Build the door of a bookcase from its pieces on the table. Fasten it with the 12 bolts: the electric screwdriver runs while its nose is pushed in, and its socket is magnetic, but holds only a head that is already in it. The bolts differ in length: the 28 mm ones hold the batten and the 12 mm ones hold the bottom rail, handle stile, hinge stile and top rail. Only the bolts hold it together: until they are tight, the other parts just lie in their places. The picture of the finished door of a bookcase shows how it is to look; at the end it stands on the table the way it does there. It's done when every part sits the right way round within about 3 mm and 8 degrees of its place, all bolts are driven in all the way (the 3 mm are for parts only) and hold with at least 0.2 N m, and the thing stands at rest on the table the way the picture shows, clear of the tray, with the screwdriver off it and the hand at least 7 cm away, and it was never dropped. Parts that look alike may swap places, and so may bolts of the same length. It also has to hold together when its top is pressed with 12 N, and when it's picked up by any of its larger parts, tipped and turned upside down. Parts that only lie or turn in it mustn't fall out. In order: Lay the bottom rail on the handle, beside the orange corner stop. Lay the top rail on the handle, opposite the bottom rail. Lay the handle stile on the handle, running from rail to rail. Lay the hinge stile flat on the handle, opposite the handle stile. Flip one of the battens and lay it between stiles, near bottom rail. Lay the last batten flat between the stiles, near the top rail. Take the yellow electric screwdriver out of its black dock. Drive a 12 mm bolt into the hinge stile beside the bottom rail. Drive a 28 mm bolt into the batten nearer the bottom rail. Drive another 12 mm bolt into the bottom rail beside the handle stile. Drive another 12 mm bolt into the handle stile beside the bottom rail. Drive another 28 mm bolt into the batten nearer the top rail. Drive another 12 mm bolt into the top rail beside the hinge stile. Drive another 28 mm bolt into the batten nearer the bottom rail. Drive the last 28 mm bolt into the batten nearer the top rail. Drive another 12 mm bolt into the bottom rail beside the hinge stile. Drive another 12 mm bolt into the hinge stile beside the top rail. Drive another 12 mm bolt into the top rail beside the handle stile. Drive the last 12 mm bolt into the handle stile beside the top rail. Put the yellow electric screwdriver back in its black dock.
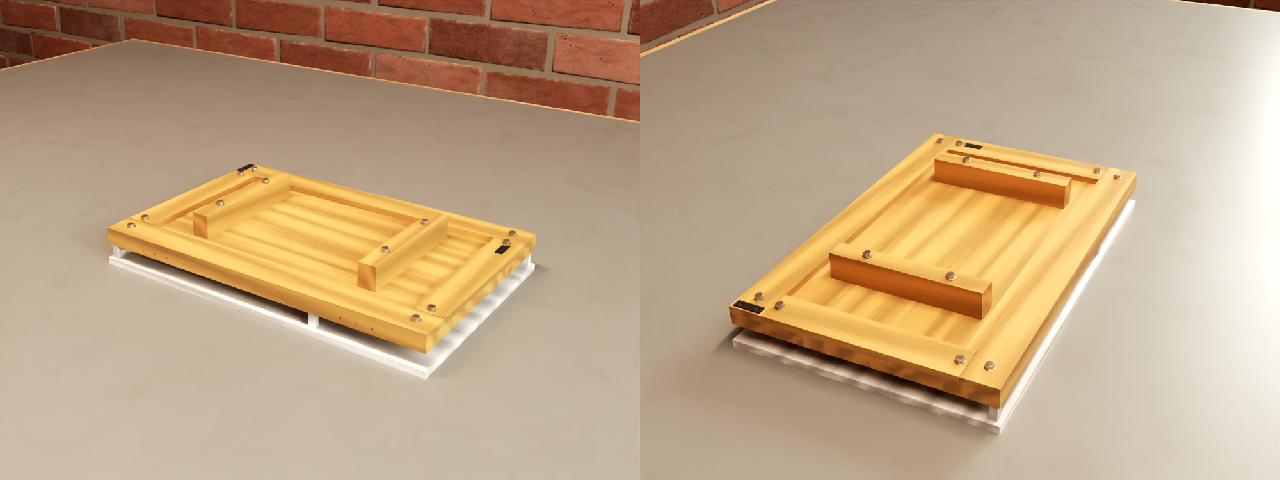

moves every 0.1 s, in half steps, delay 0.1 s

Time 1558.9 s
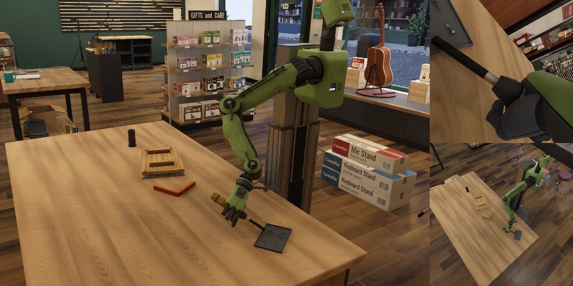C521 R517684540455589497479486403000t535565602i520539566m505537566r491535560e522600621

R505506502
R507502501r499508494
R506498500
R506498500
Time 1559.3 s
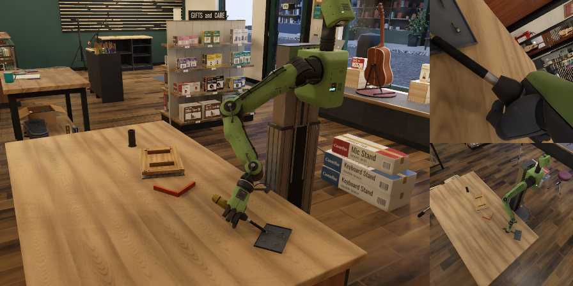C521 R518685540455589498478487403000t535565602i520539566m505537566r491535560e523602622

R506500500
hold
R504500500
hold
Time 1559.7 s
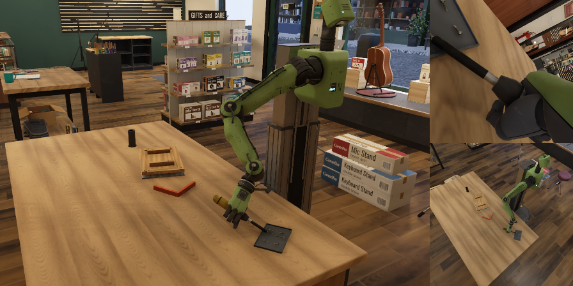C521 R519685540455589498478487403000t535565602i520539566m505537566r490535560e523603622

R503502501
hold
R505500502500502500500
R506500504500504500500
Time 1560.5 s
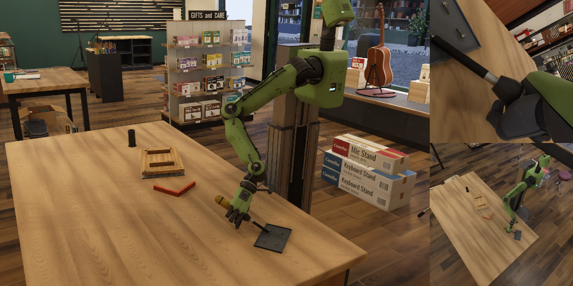C521 R521686540455589499476487404000t535565602i520539566m505537566r490535560e524605622

R510498498
R510498498501502502500
R512498497
R514500497
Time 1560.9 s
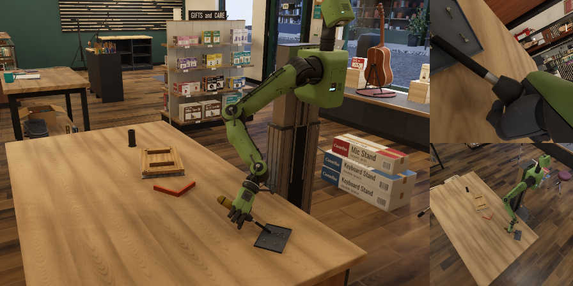C521 R523686540455589500475488404000t535565602i520539566m505537566r490535560e525607622

R512500497500500500500
R512500497r499507493
R507498497
hold
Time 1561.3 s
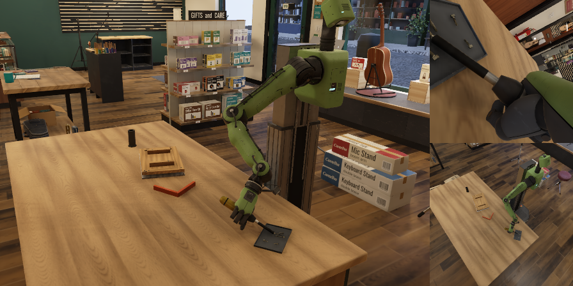C521 R525686539456590500475488404000t535565602i520539566m505537566r490535560e527609622

hold
hold
hold
hold
hold
hold
hold
Ri500508492
hold
hold
Rr500508494
hold
Ri501508492
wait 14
Rr499507494
hold
hold
hold
hold
hold
hold
hold
hold
hold
Ri501508492
Rr499507493
Rm501508494
hold
hold
Rm500508494
hold
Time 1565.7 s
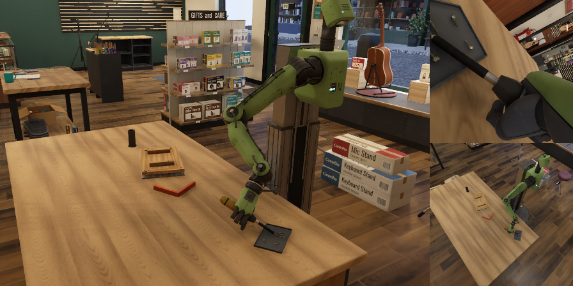C521 R525686539456590500475488404000t535565602i520539566m506537566r491535560e527609622

hold
hold
Rm499508494r500508494
hold
hold
hold
hold
hold
hold
hold
hold
hold
hold
Ri501508491
hold
hold
hold
hold
Rr499507494
hold
Rm500508495
hold
hold
hold
hold
hold
hold
Ri501508492
hold
Rm500508494
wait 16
Ri500508492
hold
hold
hold
hold
hold
hold
hold
hold
hold
Ri501508491
hold
R504498500501500502500
R506496500
R507496497501498502500
R506498493501496502500
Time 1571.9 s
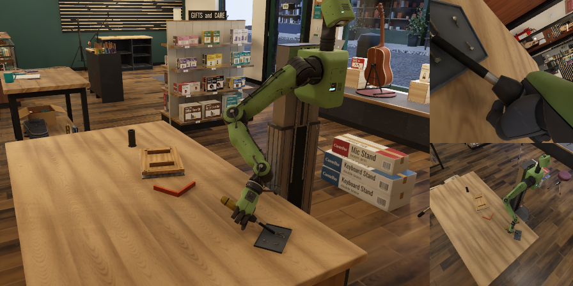C521 R526686539456590501475488404000t535565602i520539566m506537566r490535560e527609622

R506498493
R509498496501498502500
R512498497
R512498497
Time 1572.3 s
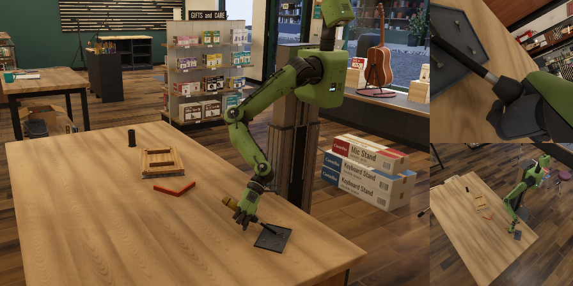C521 R527686538455589500477489403000t535565602i520539566m506537566r490535560e528610622

R512498497
R510498498500500500500i501508492
R507498495500498500500
R502498495501496502500
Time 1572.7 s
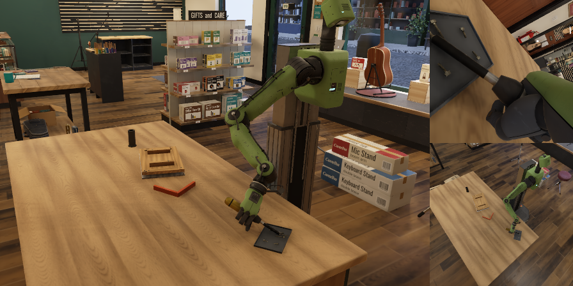C521 R529686537456590501477489403000t535565602i520539566m506537566r490535560e529612622

R503498497
hold
R504496498r500508493
hold
R504492498
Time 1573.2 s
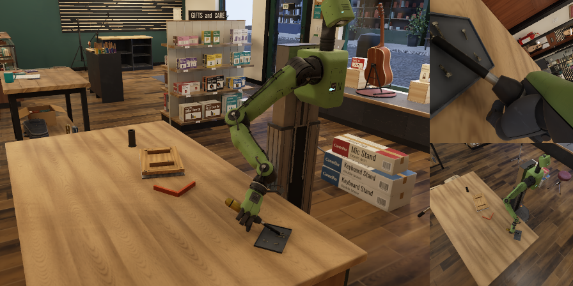C521 R530686536456590500478489403000t535565602i520539566m505537566r491535560e529612622

R504488498499498503500
R503486497
R505486496
R505488496499500503500
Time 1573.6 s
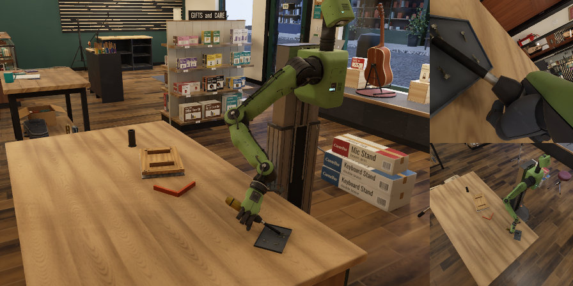C521 R530685536455590499479489403000t535565602i520539566m505537566r491535560e528611621

R506488498
R502490499498500501500
R498490501498500501500r499508494
R496488500496498502500
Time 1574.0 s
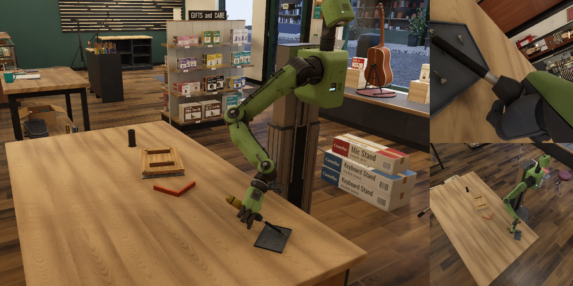C521 R530683536455589498480488403000t535565602i520539566m506537566r491535560e528610621

R496482500
R496476502494498502500
R496476502
R500484500
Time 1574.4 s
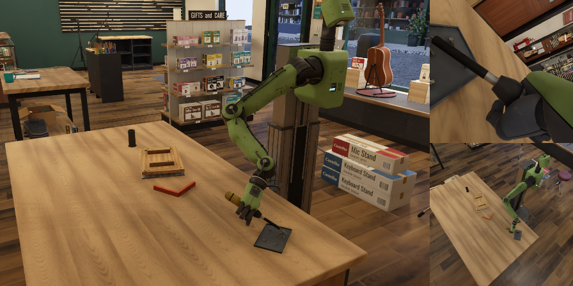C521 R529679536454589495481485403000t535565602i520539566m506537566r491535560e525605620

hold
Ri501508491
hold
hold
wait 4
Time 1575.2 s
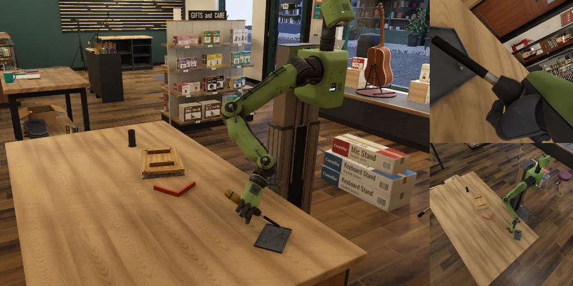C521 R529678535454588495481484403000t535565602i520539566m506537566r491535560e524603620

hold
hold
hold
hold
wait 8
